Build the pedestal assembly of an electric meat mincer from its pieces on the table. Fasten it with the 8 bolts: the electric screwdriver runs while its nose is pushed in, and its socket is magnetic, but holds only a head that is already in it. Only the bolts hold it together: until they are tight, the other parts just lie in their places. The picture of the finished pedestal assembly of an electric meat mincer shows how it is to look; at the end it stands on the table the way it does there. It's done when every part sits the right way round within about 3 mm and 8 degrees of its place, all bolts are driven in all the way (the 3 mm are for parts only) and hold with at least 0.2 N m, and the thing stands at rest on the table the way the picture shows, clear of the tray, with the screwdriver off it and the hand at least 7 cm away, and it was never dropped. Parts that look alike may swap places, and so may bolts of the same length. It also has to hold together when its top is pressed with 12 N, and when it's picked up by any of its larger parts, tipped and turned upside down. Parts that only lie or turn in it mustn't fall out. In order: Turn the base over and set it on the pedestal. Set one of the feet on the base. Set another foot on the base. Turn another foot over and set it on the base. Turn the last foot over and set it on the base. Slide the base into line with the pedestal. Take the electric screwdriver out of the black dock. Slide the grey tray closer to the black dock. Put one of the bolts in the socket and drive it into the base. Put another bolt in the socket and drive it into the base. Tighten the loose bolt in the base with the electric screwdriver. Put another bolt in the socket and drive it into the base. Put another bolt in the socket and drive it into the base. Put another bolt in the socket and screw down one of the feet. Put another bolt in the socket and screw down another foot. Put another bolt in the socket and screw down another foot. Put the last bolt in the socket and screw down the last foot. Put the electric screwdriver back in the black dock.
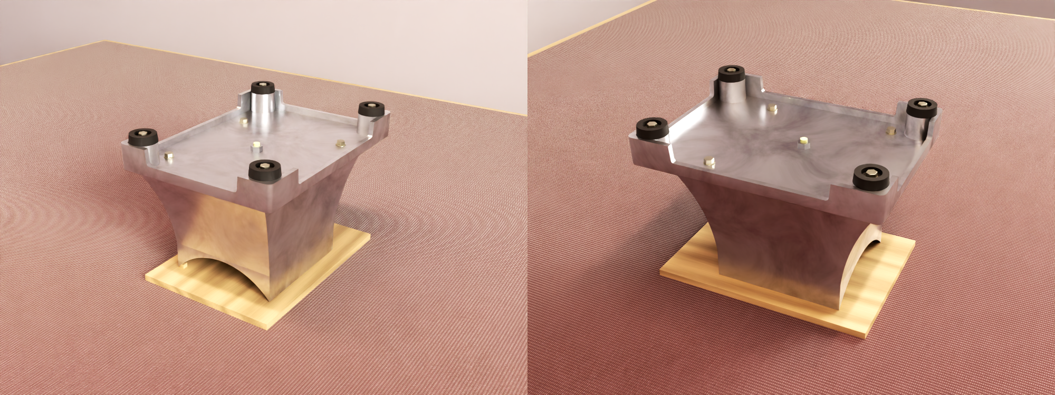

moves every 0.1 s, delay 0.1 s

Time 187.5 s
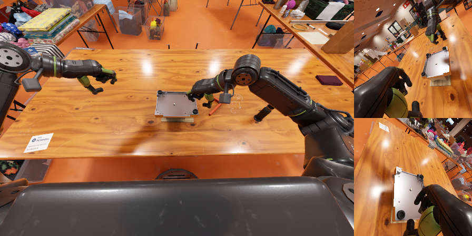C559 R523601332501600500412501548021t517521606i517572608m506543574r490540566l479539560e609578291 L433583337524596513418527449021t517478607i517428608m507456574r490459566l479461559e373575259 E499558

B499448499
B499445499
L499499499 B499447498
L496500499500500500500 B500455499
B500466499
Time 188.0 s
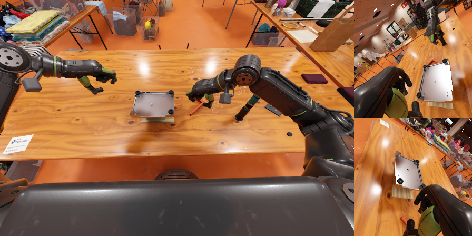C559 R521602332500600500412500548021t517521606i517572608m506543574r490540566l479539560e604578291 L432583337523596514418526450021t517478607i517428608m507456574r490459566l479461559e368575259 E499558

B500481500
hold
hold
hold
hold
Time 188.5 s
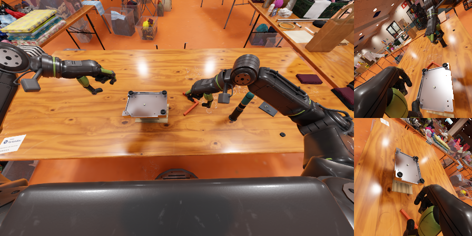C559 R522601332500600500412500548021t517521606i517572608m506543574r490540566l479539560e608578291 L431583337523596513418527450021t517478607i517428608m507456574r490459566l479461559e373575258 E499558

hold
hold
hold
hold
hold
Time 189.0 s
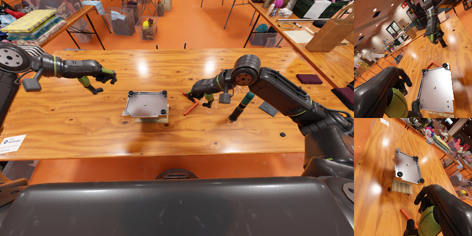C559 R522602332500600500412500548021t517521606i517572608m506543574r490540566l479539560e608578291 L432583337523596513418526450021t517478607i517428608m507456574r490459566l479461559e372575259 E499558

hold
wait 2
E498499
E481494
E452485
E418475
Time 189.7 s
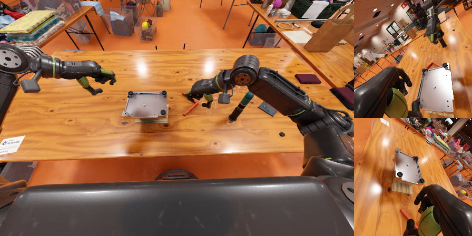C558 R520602332500600500411500546021t517521606i517572608m506543574r490540566l479539560e607578293 L430583335523596514419527448021t517478607i517428608m507456574r490459566l479461559e372575256 E498558

E393468
E385465
E396469
E424477
hold
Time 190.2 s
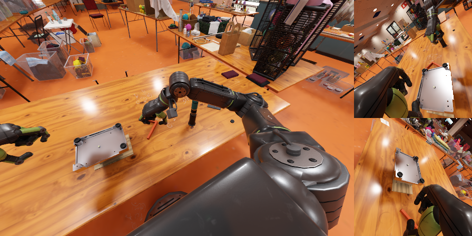C549 R469604328500600500400500497021t517521606i517572608m506543574r490540566l479539560e564581336 L389586286513596523455527415021t517478607i517428608m507456574r490459566l479461559e378578189 E468549

hold
hold
hold
hold
hold
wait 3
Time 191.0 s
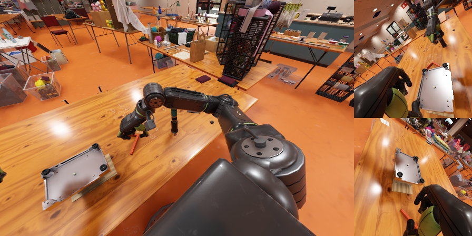C547 R455605321500600500402500482021t517521606i517572608m506543574r490540566l479539560e548582344 L383587269509596525468527409021t517478607i517428608m507456574r490459566l479461559e385579171 E460546

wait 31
R505498502500499499500
R511496505500497497500
R520493510500495494500
R528490515500492492500
R535488518500490490500
R540489519500488488500
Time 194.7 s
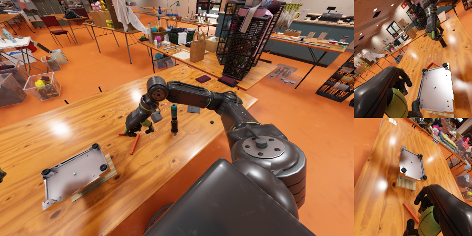C547 R463603326508600501404508475021t517521606i517572608m506543574r490540566l479539560e552578345 L383587269509596525468527409021t517478607i517428608m507456574r490459566l479461559e385579171 E460546

R541490520500488487500
R540491521500488487500
R540492522499489488500
R541496522499489489500
R542498523499490491500
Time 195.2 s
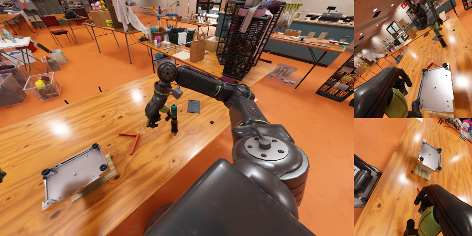C547 R485598337529596505415528455021t517521606i517572608m506543574r490540566l479539560e560570345 L382587269509596525468527409021t517478607i517428608m507456574r490459566l479461559e385579171 E460546

R543499525498491492500
R543502525498492493500
R542506524498493495500
R541510525497494496500
R539513525497496498500
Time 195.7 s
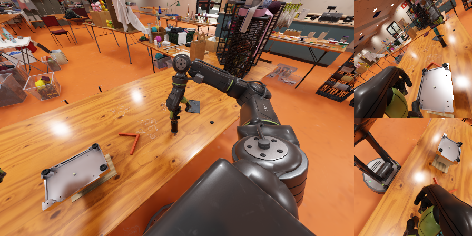C547 R508599351540591507428536440021t517521606i517572608m506543574r490540566l479539560e571566341 L382587269509596525468527409021t517478607i517428608m507456574r490459566l479461559e385579171 E460546

R537515525497497500500
R536518525498498501500
R535520525498499503500
R534522525498500505500
R532523526498501507500
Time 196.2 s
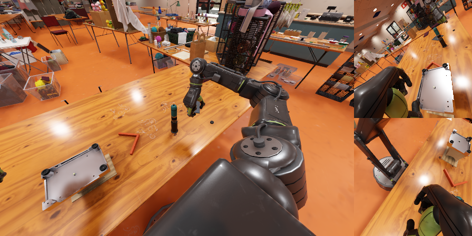C547 R526607363540592504432533435021t517521606i517572608m506543574r490540566l479539560e581564336 L382587269509596525468526409021t517478607i517428608m507456574r490459566l479461559e385579171 E460546

R530525527499503508500
R528527526500504510500
R526530524501505511500
R525532523501506512500
R523533523501506513500e494509502
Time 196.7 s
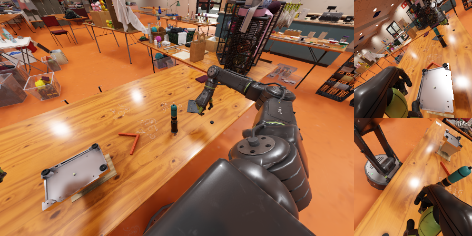C547 R543623379523597499423518439021t517521606i517572608m506543574r490540566l479539560e584565333 L382587269509596525468526409021t517478607i517428608m507456574r490459566l479461559e385579171 E460546

R521530521502506512500
R519526518502505510500
R515519513502504508500
R511512508501503505500
R507505504501502502500
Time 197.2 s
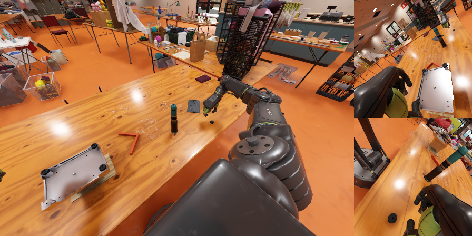C547 R553639390502600499415501447021t517521606i517572608m506543574r490540566l479539560e578572336 L382586269509596525468526409021t517478607i517428608m507456574r490459566l479461559e385578171 E460546

hold
R501499499
hold
R500499499500500500500
hold
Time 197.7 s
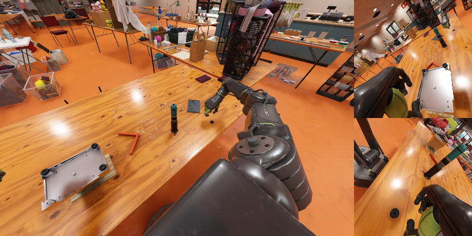C547 R555640392500600500414500449021t517521606i517572608m506543574r490540566l479539560e576573337 L382586269509596525468526409021t517478607i517428608m507456574r490459566l479461559e385578171 E460546

hold
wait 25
R501501498
R504507496
R507514493
R509519490
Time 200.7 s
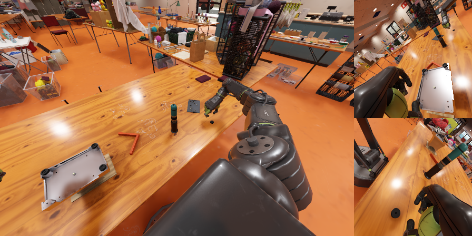C547 R556642391500600500414500449021t517521606i517572608m506543574r490540566l479539560e576574336 L382586269509596525468526409021t517478607i517428608m507456574r490459566l479461559e385578171 E460546

R509521489
R506519493
R502514496
R501510498
R500507498
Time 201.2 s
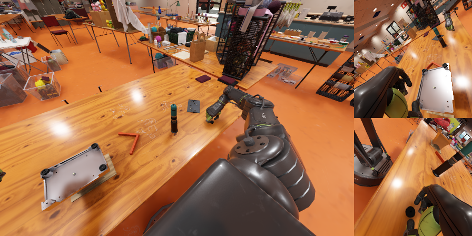C547 R559653387500600500414499449021t517521606i517572608m506543574r490540566l479539560e576578335 L382586269509596525468526409021t517478607i517428608m507456574r490459566l479461559e385578171 E460546

hold
R501499499
hold
hold
hold
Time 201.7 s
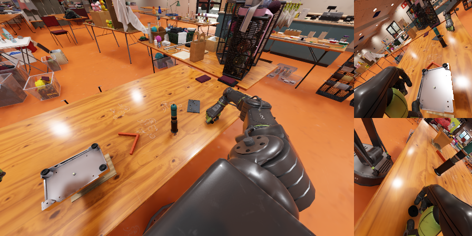C547 R559655387500600500414500449021t517521606i517572607m506543574r490540566l479539560e575579335 L382586269509596525468526409021t517478607i517428608m507456574r490459566l479461559e385578171 E460546

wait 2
R500499499
R500500499
hold
R500500499t500503500i500498500
Rm500500499r500500499l500500499
Rt500505499i500495499m500500497r500500497l500500498
Rt501505498i501494498m500500497l501500497
Rt501505499i501495499m500500497r500500497
Rt500504499i500496499m500500497r500500497l501501497
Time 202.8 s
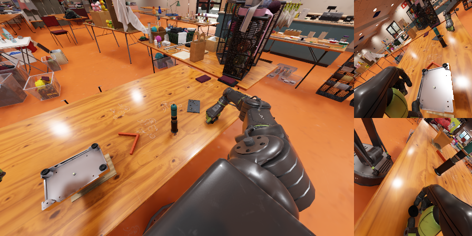C547 R559655387500600500414500449014t517526605i517567606m506543572r490540564l479539558e574580335 L382586269509596525468526409021t517478607i517428608m507456574r490459566l479461559e385578171 E460546

R500499499t500503500i500497500m500500497r500500497
Rt500504500i500496500m500500497r500500497l500500498
Rt501504499i501495499m500500497r500501497l500500498
R500500499t501505499i501495499m500500497l500500498
Ri501494499m500500497r500501497l500501498
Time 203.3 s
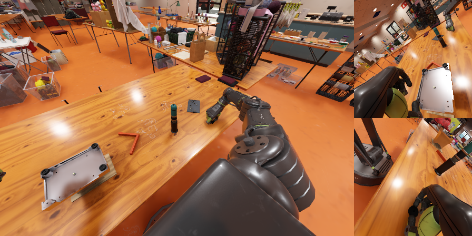C547 R559655387500600500414500449010t517529606i518565607m506543567r490540560l479539554e574580335 L382586269509596525468526409021t517478607i517428608m507456574r490459566l479461559e385578171 E460546

Rt501505499m500501498
Rm500501498r500501498l500501499
Rt500506498m500501499l500501499
Rm500501499r500501499
Rr500501499
Ri501495498l500501500
Re494515495
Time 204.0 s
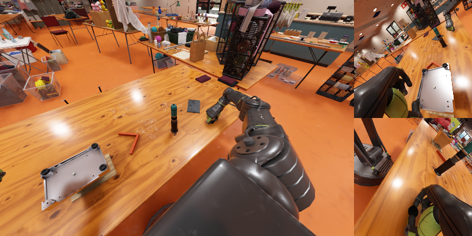C547 R559655387500600500414499449010t517529606i518565607m506545563r490542556l478541551e574580336 L382586269509596525468526409021t517478607i517428608m507456574r490459566l479461559e385578171 E460546

hold
hold
hold
hold
hold
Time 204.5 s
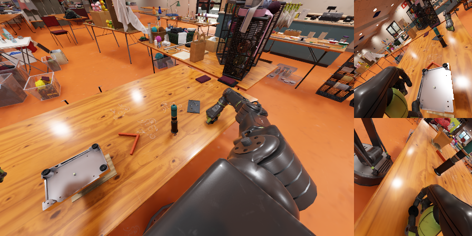C547 R559656387499600500414499449010t517530606i518565607m506545563r490543556l478542551e573584334 L382587269509596525468526409021t517478607i517428608m507456574r490459566l479461559e385579171 E460546

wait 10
Rt501505498
hold
Rt501505499
hold
hold
hold
hold
hold
L501499500
R501495499 L504499503502502503500
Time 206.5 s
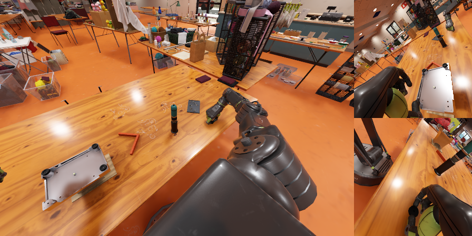C547 R559656387500600500414500449010t517530606i518565607m506545563r490543556l478542551e573584334 L382587269509596525468526409021t517478607i517428608m507456574r490459566l479461559e385579171 E460546

R501489499 L508500508505505507500
R501480499t501505498 L511501512507507511500
R500472499t501506498i500494498 L512501515508508513500
R496464499499501501500 L513500515509509513500
R490459500497503502500i501494498 L512500514510509513500
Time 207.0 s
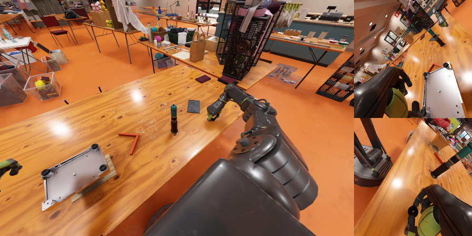C547 R559648387500600500414500449010t518529606i518565607m506545563r490543556l478542551e578581332 L386587274498594533455529415021t517478607i517428608m507456574r490459566l479461559e385582174 E460546

R483457500494506503500 L512501514509509514500
R477457500492508504500 L513501514509509514500
R474459501491509504500 L514501515509509514500
R474460502491510504500 L514502514508509514500
R473460502491510504500 L514501514508509514500
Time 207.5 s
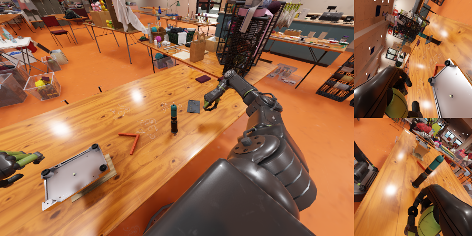C547 R548624388493599488408489462010t518529607i518564607m506545563r490543556l478542551e580575333 L393588285480584551432526431021t517478607i517428608m507456574r490459566l479461559e386587179 E460546

R472460501491509504500 L514500513507508514500
R471461498490509504500 L514500513507508514500
R470461496490510504500e497494504 L514500512508508515500
R471464494489510504500 L513500511508508515500
R470466491488510504500 L514500511507508515500
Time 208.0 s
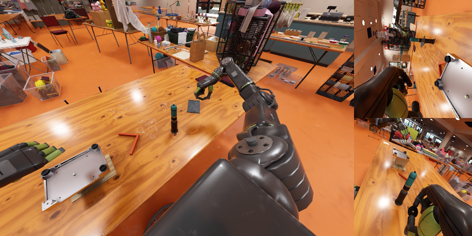C547 R532603387483594472404477482010t518529607i518564607m506545563r490543556l478542551e577572336 L400588293468568566417514446021t517478607i517428608m507456574r490459566l479461559e386591184 E460546

R467468488488510504500 L514500510507508515500
R465469486488510503500 L514500510507508515500
R463473482487509503500 L514500509507508515500
R461477478486509503500 L513500508507508515500
R462481475486509503500t500507497i501494498e507502495 L513501507507508515500
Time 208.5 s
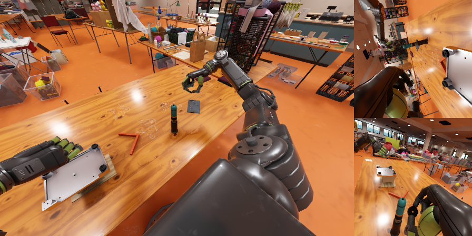C547 R513587379472585455405471505010t518529607i518564607m506545563r490543556l478542551e576573336 L408587300462549579409494460021t517478607i517428608m507456574r490459566l479461559e387594190 E460546

R465484473486508503500 L514501507506508515500
R466489472485508502500 L515501507506508515500
R467494471485508502500 L515501507507508516500
R466497470486507502500 L515502507507508516500
R466499469486506501500e503505496 L515502506506508515500
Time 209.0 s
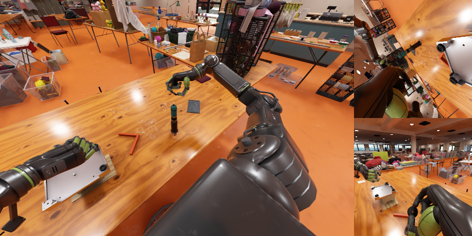C547 R493581364461569439408472527010t518529607i518564607m506545563r490543556l478542551e580575334 L415588305463527589409471471021t517478607i517428608m507456574r490459566l479461559e389597193 E460546

R466502467486505501500 L515502505506508515500
R467504466486505501500 L515501504506508515500
R468507465486504500500 L516501503507508515500
R470510464486503499500 L516501504507509515500
R472513464487503499500e497510499 L515502504506509515500
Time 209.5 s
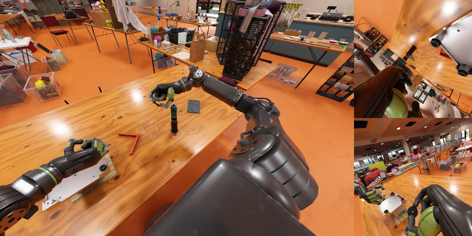C547 R475583346456551426410481540010t517529607i518564607m506545563r490543556l478542551e580579332 L424588309472507596417449480021t517478607i517428608m507456574r490459566l479461559e390599196 E460546

R474515463487503499500 L514502503506509515500
R475514464488502499500 L514502502506508515500
R474515463488502498500 L514500502507508515500
R477514466489502498500 L514502501506509515500
R481510470491502499500 L514503500506509515500
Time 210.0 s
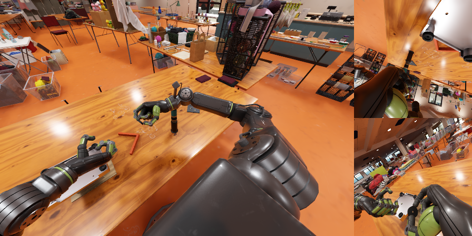C547 R461590326454533417412495547010t517529607i518564607m506545563r490543556l478542551e576586331 L433588311489489599432429485021t517478607i517428608m507456574r490459566l479461559e389598199 E460546

R487506478494501499500 L514503500506509515500e501499501
R492503485496500500500 L515504499506510514500
R496501493498500500500 L515504499506510514500
L514504498506509515500
R500499499 L515503498507509515500
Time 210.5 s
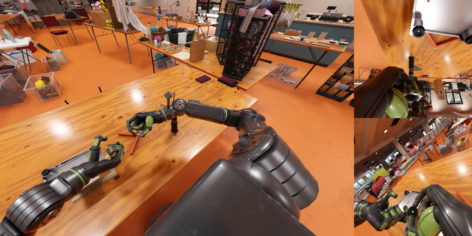C547 R456594318453526415412500548010t517529607i518564607m506545563r490543556l478542551e573591330 L442591312511478597451414486021t517478607i517428608m507456574r490459566l479461559e389598200 E460546

L515503499506509515500
L515503499506510515500
L515503499506510514500
L515503499506509514500
L514503499506509514500
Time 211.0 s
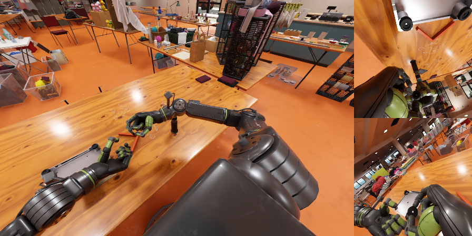C547 R456594318453526415412500548010t517529607i518564607m506545563r490543556l478542551e573591331 L450593311532474591472406482021t517478607i517428608m507456574r490459566l479461559e387595203 E460546

L511502499505508512500
L508501498504505508500
L504500498502503504500
hold
hold
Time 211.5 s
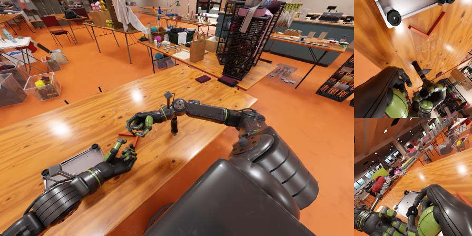C547 R456594318453526415412500548010t517529607i518564607m506545563r490543556l478542551e573591331 L456594311548474584487404477021t517478607i517428608m507456574r490459566l479461559e386593206 E460546

hold
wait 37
L501498503
L501497509
L502497513e499494517
L502497514e497489519
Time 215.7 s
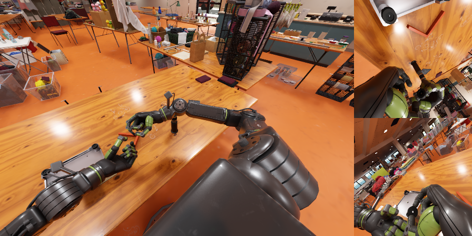C547 R456594318453526415412500548010t517529607i518564607m506545563r490543556l478542551e573591331 L456594314548474584487403477021t517478607i517428608m507456574r490459566l479461559e386592208 E460546

L503496512
L503496508
L504497506
L503497505
L502498503
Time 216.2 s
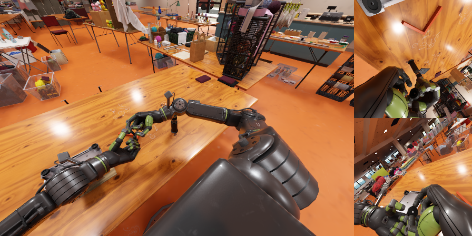C547 R456593318453526415412500548010t517529607i518564607m506545563r490543556l478542551e573590331 L458592320548474584487403477021t517478607i517428608m507456574r490459566l479461559e386589216 E460546

Rt501507496 L501499501
hold
Lt500497500i500503500
Lt500498499i500502499r500500499
Rt500507497 Lt500496499i500504499m500500498r500500498l500500499
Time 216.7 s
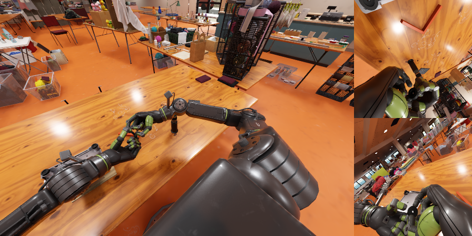C547 R456593318453526415412500548010t518530606i518564608m506545563r490543556l478542551e573590331 L458592321548474584487403477019t517477607i517429608m507456574r490459566l479461559e386589217 E460546

Lt500494498i500506498m500500497r500500497l500500497
Lt500494499m500500497r500500497l501500497
Lt501495499i501504499m500500497r500500497
Lt500504502i500498502m500500503r500500503l500500503
Lt500502501i500500501m500500503r500500503l499500503
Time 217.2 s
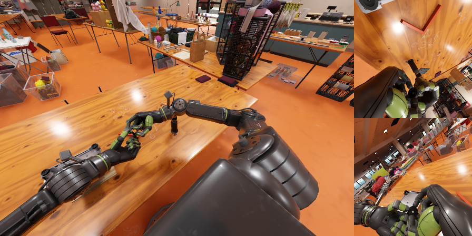C547 R456593318453526415412500548010t518530607i518564608m506545563r490543556l478542551e573590331 L458592321548474584487403477010t517471605i518435606m507456570r490459562l480461556e386589217 E460546

Lt500499500i500503500m499500500r500500501l500499500
Lt501494498i501506498m500500497r500500497l501500497
Li501506498m500500497l501500497
Lt501495498i501506498m500500497r500500497l500500498
Lm500500497r500500497l500500498
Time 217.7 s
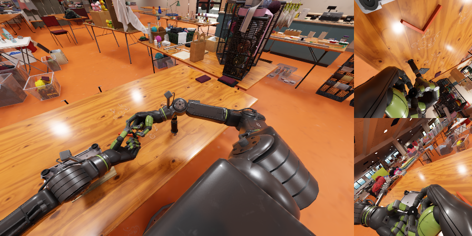C547 R456593318453526415412500548010t518530607i518564608m506545563r490543556l478542551e573590331 L458592321548474584487403477010t517472606i518436607m506456570r490460563l479461556e386589217 E460546

Lt500494498m500500497l500500498
Lt500495498m500500497r500500497l500499498
Li501507498m500500497l500499498
Lm500500497r500499497l500499498
Lm500499498
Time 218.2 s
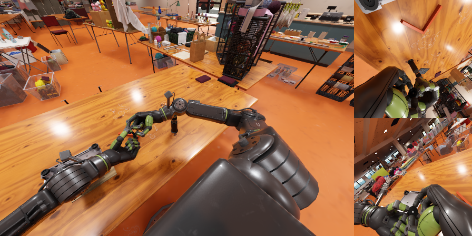C547 R456593318453526415412500548010t518530607i518564608m506545563r490543556l478542551e573590331 L458592320548474584487403477010t518471606i518436608m506456565r490460558l479460553e386589217 E460546

Lm500499498l500499499
Lr500499499
Ll500499499
Lr500499499
Rt500505498i500496499 Lr499499499
Rt500501500i500499500
Rt500499500i500501500
Rt500496501i500504500 Li501507497
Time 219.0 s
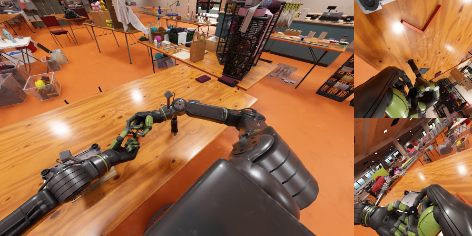C547 R456593318453526415412500548010t518530607i518564608m506545563r490543556l478542551e573590331 L458592320548474584487403477010t518471606i518436608m506455563r490457556l478458551e386589217 E460546

Rt500495500i500504500
hold
Rm500499505r500498503l500500502
Rm500498507r500498506l501498505
Rt499497500i499504500m500498508r500499505l501496504
